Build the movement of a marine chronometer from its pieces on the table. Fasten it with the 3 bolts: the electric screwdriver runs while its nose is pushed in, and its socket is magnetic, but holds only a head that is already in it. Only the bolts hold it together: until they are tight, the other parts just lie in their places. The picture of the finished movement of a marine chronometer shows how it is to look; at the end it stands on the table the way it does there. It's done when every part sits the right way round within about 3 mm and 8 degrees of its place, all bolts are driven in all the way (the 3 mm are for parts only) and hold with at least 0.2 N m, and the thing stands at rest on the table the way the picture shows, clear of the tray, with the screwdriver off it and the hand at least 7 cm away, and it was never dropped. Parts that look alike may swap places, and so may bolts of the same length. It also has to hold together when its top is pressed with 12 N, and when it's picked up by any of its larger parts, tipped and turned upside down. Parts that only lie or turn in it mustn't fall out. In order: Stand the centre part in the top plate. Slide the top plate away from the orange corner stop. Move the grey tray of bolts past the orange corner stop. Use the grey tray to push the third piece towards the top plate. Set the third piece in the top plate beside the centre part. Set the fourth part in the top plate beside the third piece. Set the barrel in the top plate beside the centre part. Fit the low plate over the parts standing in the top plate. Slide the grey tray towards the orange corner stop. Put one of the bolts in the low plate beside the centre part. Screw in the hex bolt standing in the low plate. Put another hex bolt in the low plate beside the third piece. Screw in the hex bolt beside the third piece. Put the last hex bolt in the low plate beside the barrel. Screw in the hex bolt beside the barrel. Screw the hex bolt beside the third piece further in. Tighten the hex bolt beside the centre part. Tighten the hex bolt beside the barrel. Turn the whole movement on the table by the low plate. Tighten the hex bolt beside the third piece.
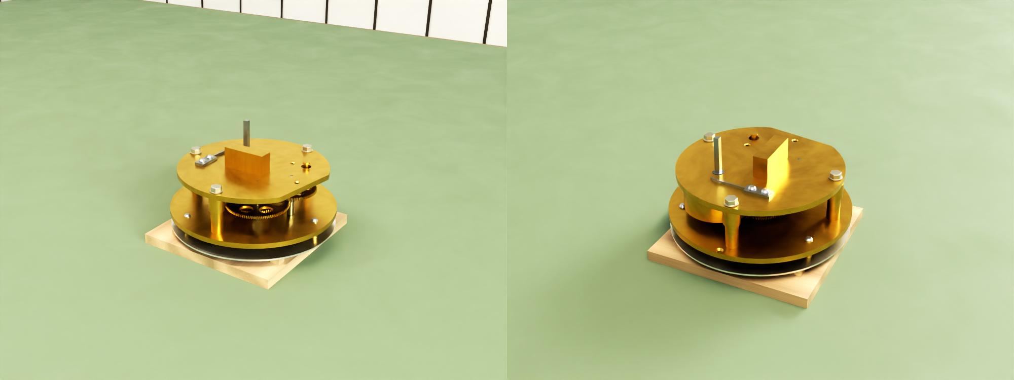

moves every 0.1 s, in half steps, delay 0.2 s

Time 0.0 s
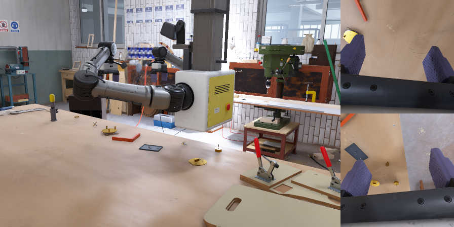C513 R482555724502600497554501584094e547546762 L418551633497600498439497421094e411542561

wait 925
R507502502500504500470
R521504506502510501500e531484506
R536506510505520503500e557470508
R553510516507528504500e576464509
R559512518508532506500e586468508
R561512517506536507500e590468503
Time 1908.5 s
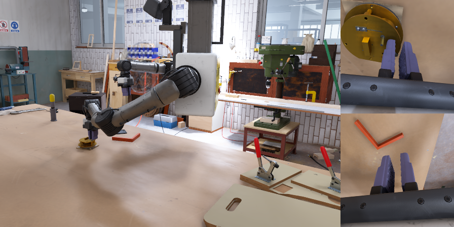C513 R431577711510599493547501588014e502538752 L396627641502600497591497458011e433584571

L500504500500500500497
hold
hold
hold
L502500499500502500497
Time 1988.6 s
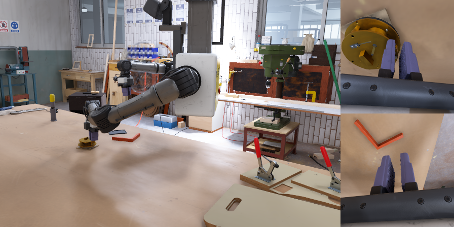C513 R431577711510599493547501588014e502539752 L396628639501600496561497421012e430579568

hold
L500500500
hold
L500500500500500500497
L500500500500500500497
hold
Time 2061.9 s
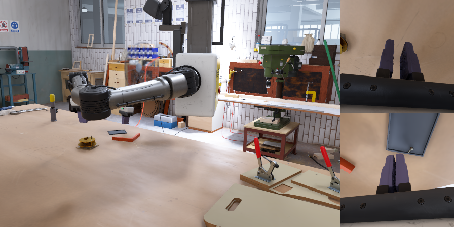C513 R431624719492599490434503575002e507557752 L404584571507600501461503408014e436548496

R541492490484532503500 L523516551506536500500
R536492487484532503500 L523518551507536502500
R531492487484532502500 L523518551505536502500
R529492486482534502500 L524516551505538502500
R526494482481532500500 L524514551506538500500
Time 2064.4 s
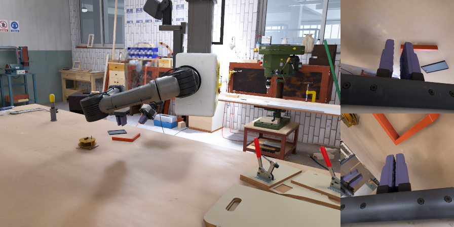C513 R455615695452568445555573541002e542550758 L437605643509599514414501551014e422564553

R510494473471522491500 L517514536505524502500e504500535
R510494473471520489500 L510510522503516503500
R509494471471520489500 L503502509503508501500
R506494470471520489500 L501500502
R504496469471520489500
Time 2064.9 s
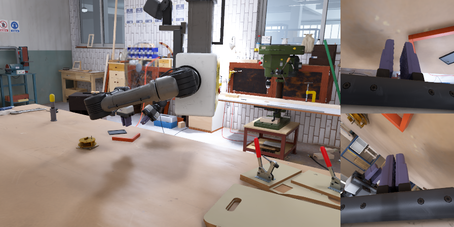C513 R458614689446557439567574509002e544550758 L442608653509598515427496569014e423565563

R502498470471518489500
R499500466470518487500
R494500464470516487500
R489500464468516488500
R485498463468516488500
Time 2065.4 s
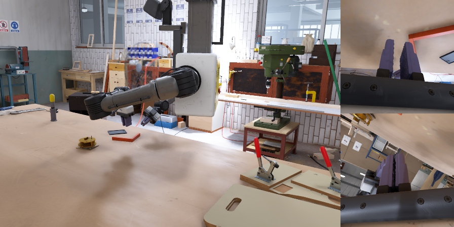C513 R459614681440546434574564478002e544555757 L442608653510598516428496569014e423565563

R482500460467516486500
R476502456467514486500
R469504454467514486500
R464504451470512487500e495594457
R462506448467512486500
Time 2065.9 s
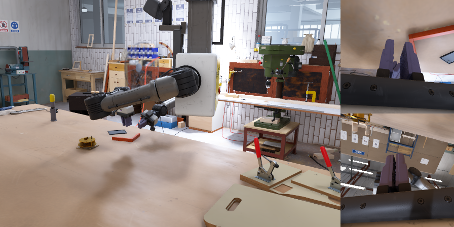C513 R455615672436535431575546453002e543571752 L442608653510598516428496569014e423565563

R462506448467510486500e494596441
R463506449467510486500
R469504454472508487500
R475502464478506491500e493556451
R484502478485504495500
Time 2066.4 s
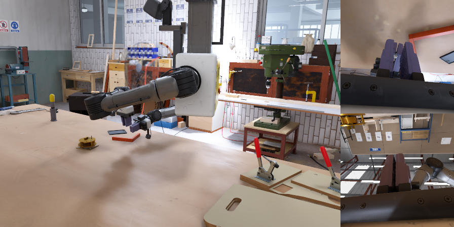C513 R444617657432521429574517435002e541595739 L442608653510598516428496569014e423565563

hold
R499500498499500498500
hold
hold
R500500500
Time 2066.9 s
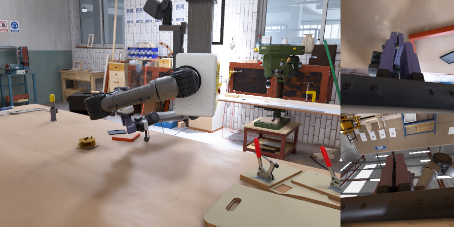C513 R441618653432518429573508432002e540604731 L442608653510598516428496569014e423565563

hold
hold
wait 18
B501504494
B505512482
B511523465
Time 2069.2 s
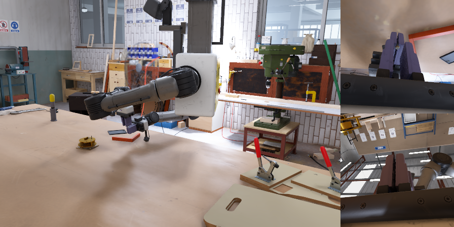C513 R441618653432518429573508432002e540603732 L442608653510598516428496569014e423565563

B515534450
B517543439
B518549431
B516552429
B512551431
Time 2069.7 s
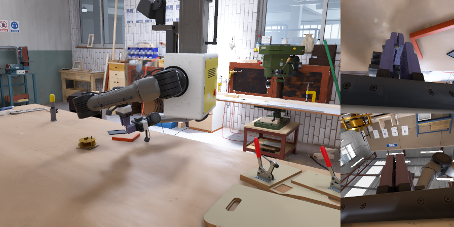C513 R440618654421518441561508421002e548603718 L440608654512598514440496580014e409565568

B508545438
B505537448
L503500503500500500500 B503528462
L501498504 B501516478
hold
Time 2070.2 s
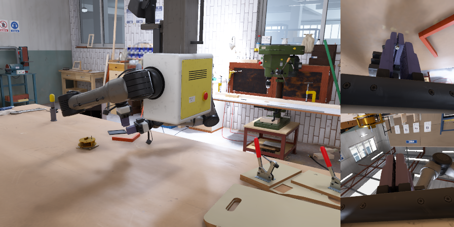C513 R441618651410518461541508409002e561603689 L441608651515598511459496591014e391565575

hold
hold
hold
hold
hold
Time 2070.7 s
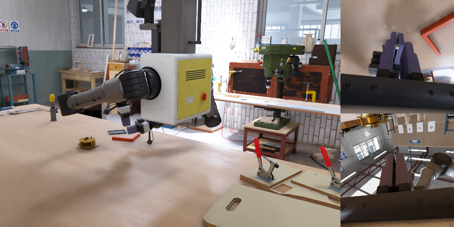C513 R442618652409518463539508408002e563603684 L442608651515598510462496592014e389565577

hold
hold
hold
hold
hold
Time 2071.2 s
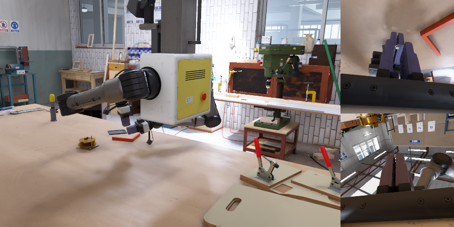C513 R442618651409518463539508408002e563603683 L442608651515598510462496592014e389565577

hold
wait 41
R500510500
R501522499
R503530500
R503530500
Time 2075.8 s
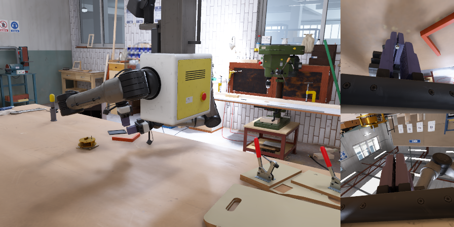C513 R441618651409518463539508408002e563603684 L442608651515598510462496592014e389565577

R501520501
hold
R500502500
hold
hold
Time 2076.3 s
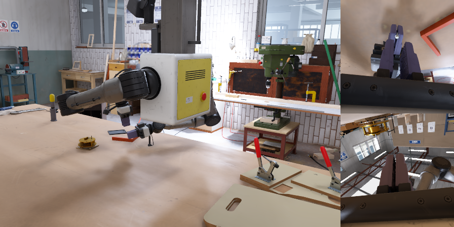C513 R442624651409518463539508408002e562602685 L442608651515598510462496592014e389565577

hold
R500500500
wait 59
L506506503501500499500
L514516506503500497500
L521522508502500496500
L522524506502500496500
L517520506503502497500
L508516503
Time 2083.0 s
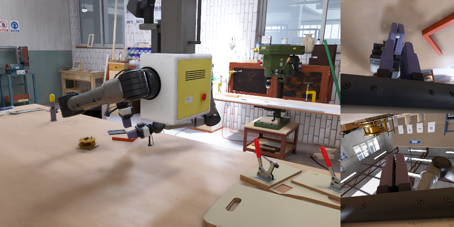C513 R442624651409518463539508408002e562602686 L444611652517598511461496592014e390567578

L503512500501500499500
L500510500
hold
hold
L500500500
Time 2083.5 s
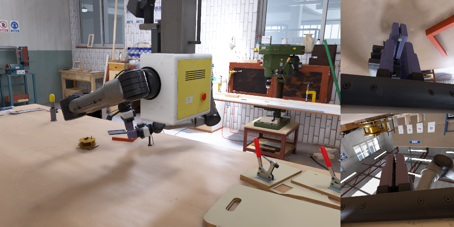C513 R442624651409518463539508408002e562602686 L447615653519597513462495592014e391570578

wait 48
L500502500
L500504500
L500504500
L499504501
L500504503
